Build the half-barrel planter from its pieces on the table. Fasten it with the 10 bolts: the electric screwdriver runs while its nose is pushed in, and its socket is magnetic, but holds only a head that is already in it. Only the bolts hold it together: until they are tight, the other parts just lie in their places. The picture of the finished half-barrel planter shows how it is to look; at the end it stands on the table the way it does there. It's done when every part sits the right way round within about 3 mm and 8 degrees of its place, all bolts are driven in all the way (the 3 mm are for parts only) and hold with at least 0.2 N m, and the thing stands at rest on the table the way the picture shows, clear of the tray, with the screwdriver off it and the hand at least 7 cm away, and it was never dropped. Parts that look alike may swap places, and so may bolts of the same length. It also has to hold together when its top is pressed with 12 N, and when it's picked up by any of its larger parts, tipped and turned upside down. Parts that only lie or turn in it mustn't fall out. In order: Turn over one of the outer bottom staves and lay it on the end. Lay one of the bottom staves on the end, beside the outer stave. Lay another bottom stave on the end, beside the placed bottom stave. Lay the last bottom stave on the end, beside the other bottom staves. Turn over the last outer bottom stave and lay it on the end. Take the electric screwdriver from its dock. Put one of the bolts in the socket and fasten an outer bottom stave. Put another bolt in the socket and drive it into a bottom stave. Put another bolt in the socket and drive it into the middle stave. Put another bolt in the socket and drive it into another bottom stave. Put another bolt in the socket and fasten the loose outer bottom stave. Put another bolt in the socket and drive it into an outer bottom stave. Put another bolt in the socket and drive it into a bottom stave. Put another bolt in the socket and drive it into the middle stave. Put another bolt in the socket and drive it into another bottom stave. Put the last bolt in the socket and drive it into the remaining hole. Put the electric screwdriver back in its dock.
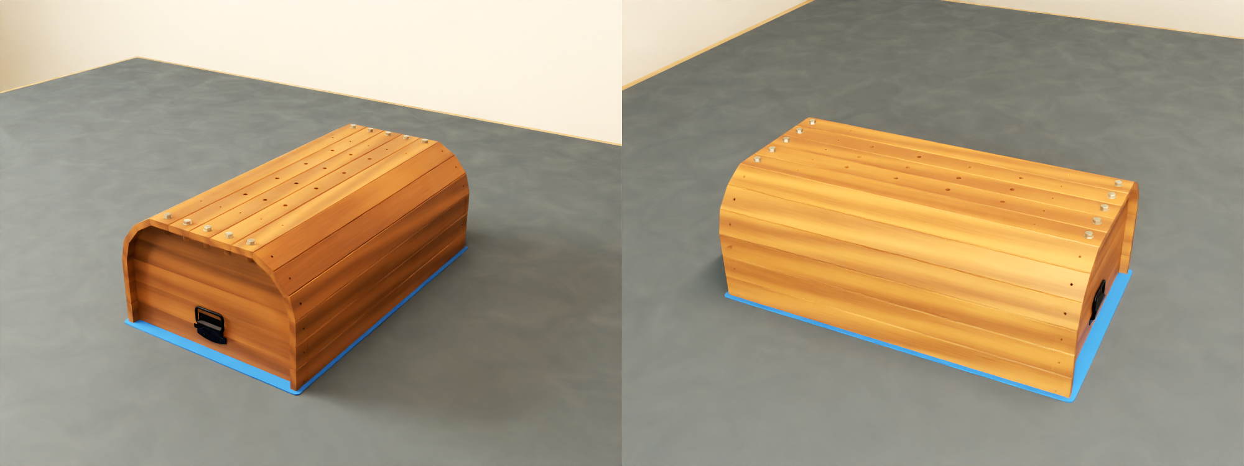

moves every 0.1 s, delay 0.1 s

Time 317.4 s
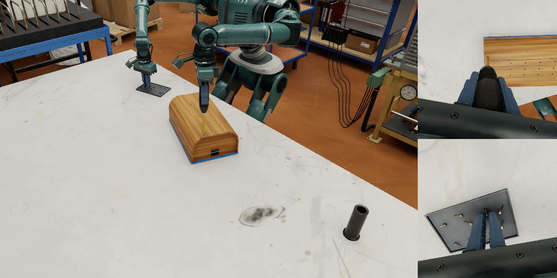C536 R425699628501600500416500554008e422607693 L497639495500600499489501599031e564593528

L500502500
L501500500
L501499500
hold
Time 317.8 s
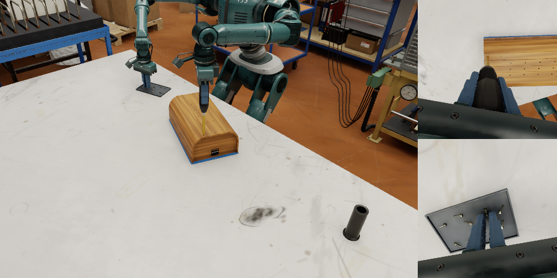C536 R425699628501600500416500554008e422607693 L498638495500600499490501599031e565592528

hold
L500501500
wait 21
R500501499 L500502500
R499502499 L501504500
R499504499 L501505500
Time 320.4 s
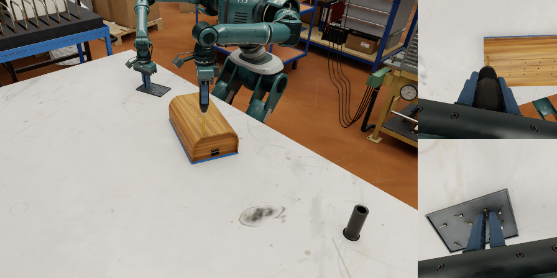C536 R425699628501600500416500554008e422607693 L498638495500600500490500599031e565592528

R500505499 L500505500
R501504499
R500503499 L500505500
hold
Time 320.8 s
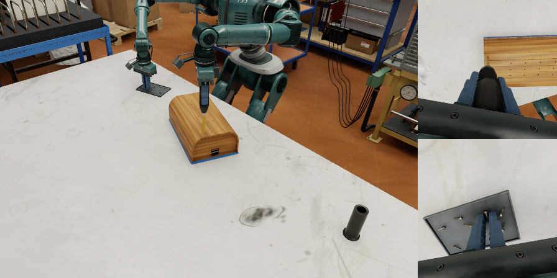C536 R425701627501600500416500554008e422608692 L498639495500600499489500599031e565593528

R500501500
R500501500500500500497
hold
hold
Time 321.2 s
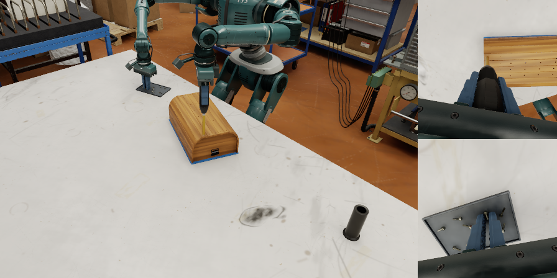C536 R425701627501600500416500554008e422608692 L498639495500600499489501599031e565593528

R500500499500500500497
hold
hold
R500500500500500500505
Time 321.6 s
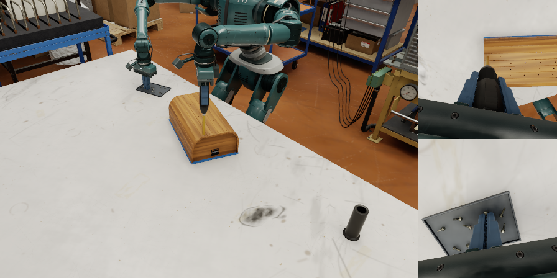C536 R425701627501600500416500554002e422608692 L498639495500600499489501599031e565593528

hold
hold
hold
hold
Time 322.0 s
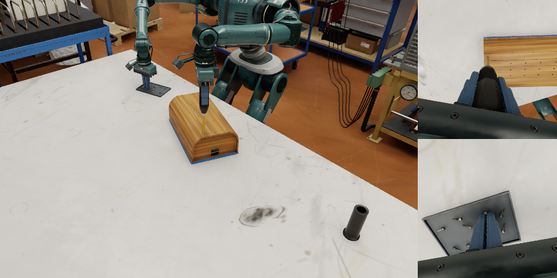C536 R425701627501600500416500554002e422608692 L498639495500600499489501599031e565593528

hold
L500504500
hold
hold
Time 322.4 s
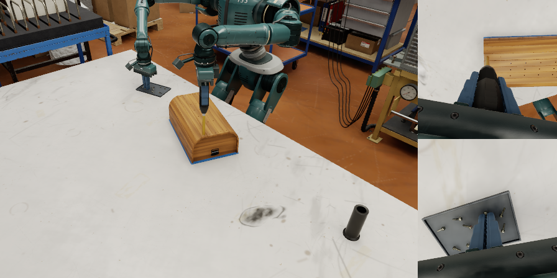C536 R425701627501600500416500554002e422608692 L498639495500600499489501599031e565593528

hold
L500504500
hold
R499499499
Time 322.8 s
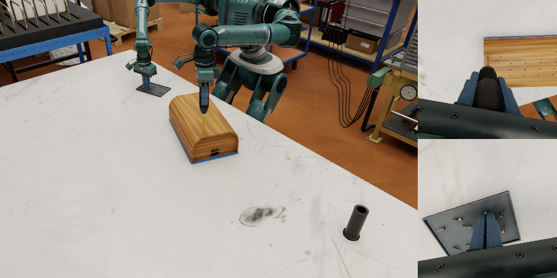C536 R425701627501600500416500554002e422608692 L498640495500600499489501599031e565593528

R499497500 L500504501
R500495500
R500495500 L500504500
R500496500
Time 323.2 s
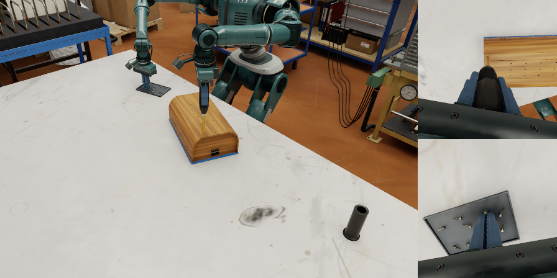C536 R425700627501600500416500554002e422608693 L498640495500600499489501599031e565593528

R500498500
hold
hold
L500504500
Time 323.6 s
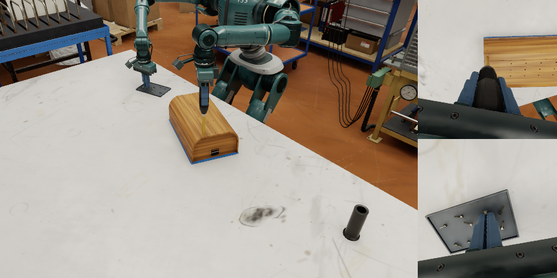C536 R425699627501600500416500554002e422607693 L498640495500600499489501599031e565593528

hold
hold
L500504500
hold
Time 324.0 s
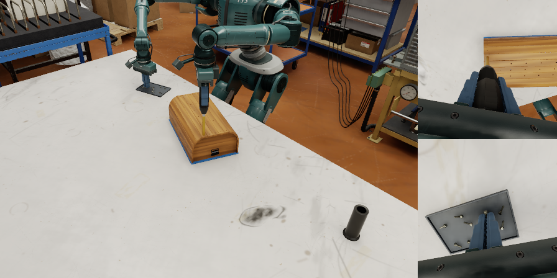C536 R425699627501600500416500554002e422607693 L498640495500600499489501599031e565593528

hold
L500504500
hold
hold
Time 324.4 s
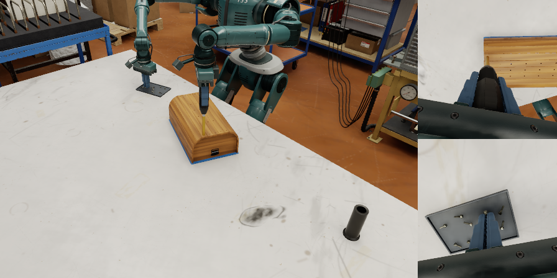C536 R425699627501600500416500554002e422607693 L498640495500600499489501599031e565593528

hold
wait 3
L500502500
L500499501
hold
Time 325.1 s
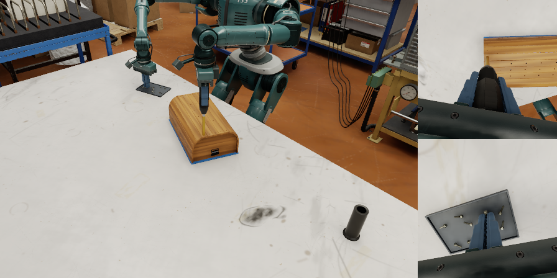C536 R425699627501600500416500554002e422608693 L498640495500600499489501599031e565593528

hold
L500501500
hold
hold
hold
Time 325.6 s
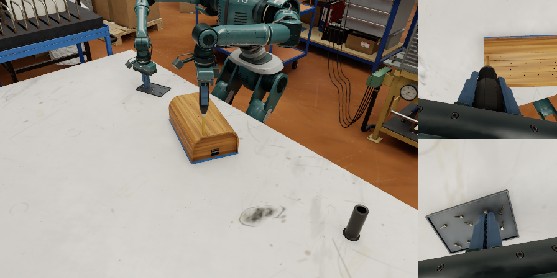C536 R425699627501600500416500554002e422608693 L498639495500600499489501599031e565593528

hold
hold
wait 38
R500499500
R500497499
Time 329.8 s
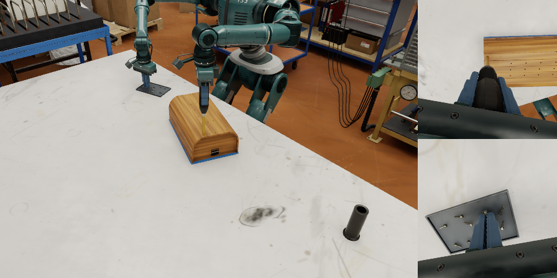C536 R425699627501600500416500554002e422608693 L498639495500600499489501599031e565593528

R501493498499499499500 L500500501
R503489495498497498500 L500499501
R505485491495494496500 L500498501
R509482487490489493500 L500496501
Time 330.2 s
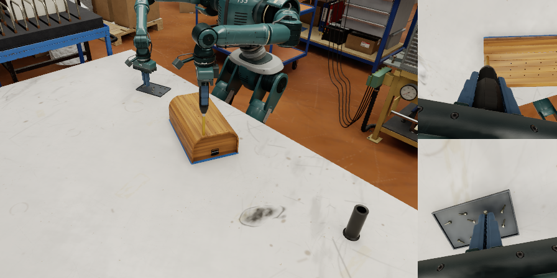C536 R425697626502600499415502553002e422607694 L498639495500600499489501599031e565593528

R512480483484484490500 L500494501
R515481481479479488500 L500490503
R517482479475476488500 L498486506
R519484476472475489500 L494485513e498490502
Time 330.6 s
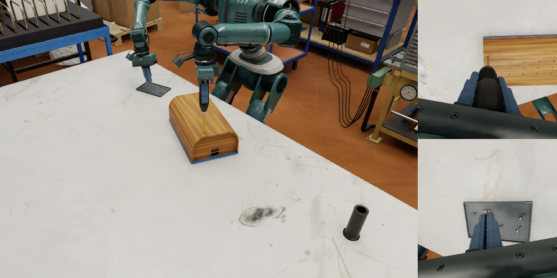C536 R431688619520595477407526525002e423607700 L498637496500600500489500599031e565592528

R519484474469476490500 L490485521500501500500
R519484474468477492500 L487483530500503500500
R519484475466479494500 L483484538500505500500
R520484475464481495500 L480487544500507500500
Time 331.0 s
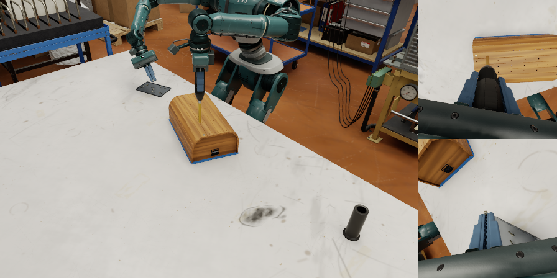C536 R438682609541578452409538484002e425614706 L494632504500600500491500600031e564589529

R519484476463483496500 L479490547500508500500
R518483476463486498500 L478492550500509500500
R518483477465489499500 L478493551500510500500
R518485478469491500500 L479494549500510500500e480492508
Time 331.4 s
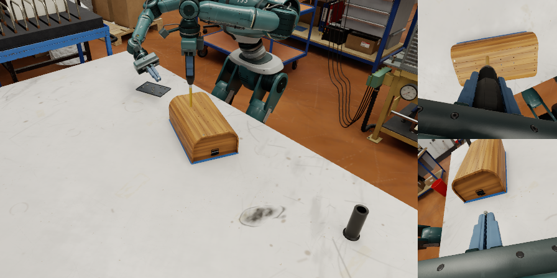C536 R446674598560540431420521443002e428627706 L484627526500600499505501600031e559586530

R516487480476494500500 L478494548501510500500
R513489484484497500500 L477494549501510500500
R510492488490499500500 L477495550500510500500
R507495492e500502494 L476496551500511500500
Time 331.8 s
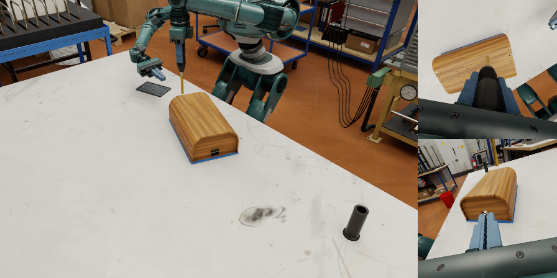C536 R452669591565520427425503434002e431638702 L476625544500600500517500598031e549583534

R505497495 L476498550500511500500
L477499549500510500500
L479500547500508501500
L480501547501507501500
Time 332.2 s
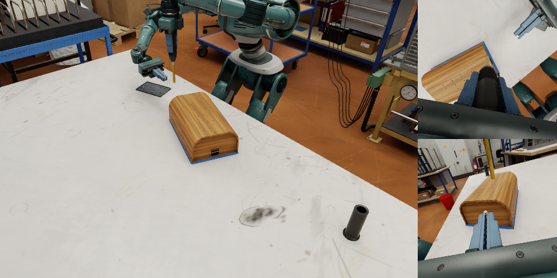C536 R454668588565517426425500434002e431639700 L465625567500600499534501594031e536581542

L481503545501506500500
L484504537500504500500
L488505527
L493504518
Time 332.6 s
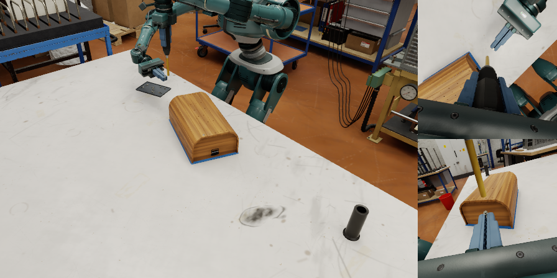C536 R454668589565517426425500434002e431639700 L458626584500600499540501591031e525581551

L496503511
L498501504
L499500501
hold
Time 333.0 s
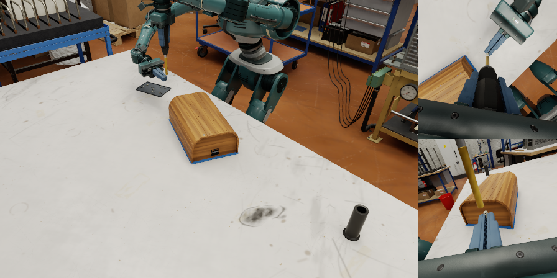C536 R454668589565517426425500434002e431639700 L456628588500600500540501592031e522582553

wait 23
R502499500
R503498499
R505497499
R504497499
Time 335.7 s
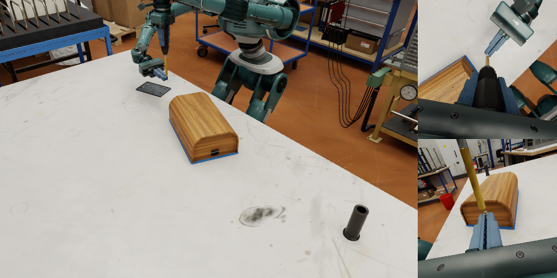C536 R455667588565517426425500434002e431639700 L456628588500600500540501592031e522582554

R503497499
R501497500500499500500
R500496500
hold
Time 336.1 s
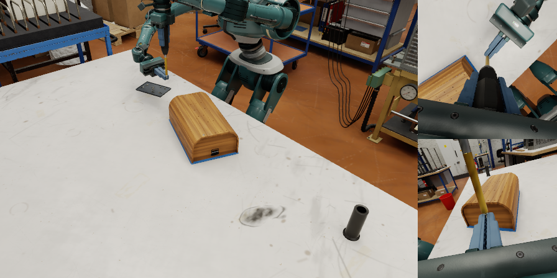C536 R456666588566517427426500433002e431638700 L456628588500600500540501592031e522582554

R500497500
R500499500 L501499500500491500500e501495501
L500499500500470499500
L500500500500453499500
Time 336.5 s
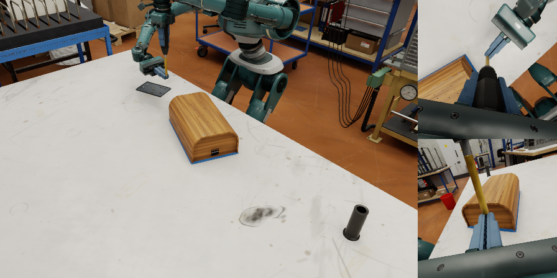C536 R456665588566517427426500433002e430638700 L456628588499600499531501595031e522581554

L500500500500447500500
L501500500500446500500
L501500500500445500500
L500500500500463499500
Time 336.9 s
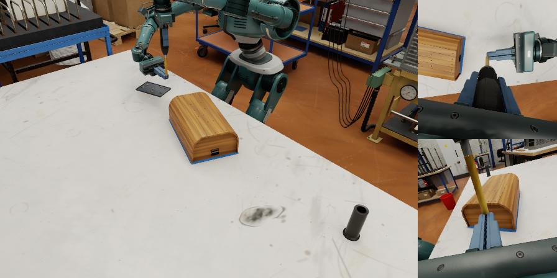C536 R456665588566517427426500433002e430638700 L456628588500600500457500590031e523578554

L500500501500502499500
L500500501500533500500
L500500500501545500500
L500499500501537500500
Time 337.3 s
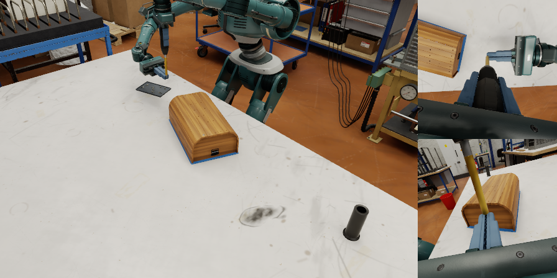C536 R456666588566517427426500433001e430638700 L456628588500600499457501590031e523578555

L500500500501519500500
hold
hold
L500500500500500500500
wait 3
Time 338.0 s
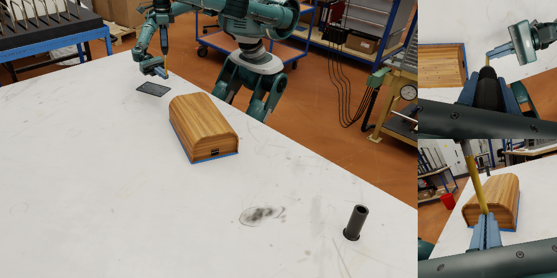C536 R456665588566517427426500433001e430638700 L456628588500600499490501599031e522580554

hold
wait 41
R500500500500500500514
R500500500500500500511
hold
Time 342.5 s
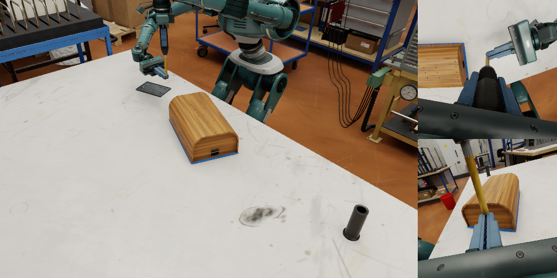C536 R456665588566517427426500433006e430638700 L456628588500600499490501599031e522580554

hold
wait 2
R499500501
R497500504 L501498500
R493500507500500500497 L501498499
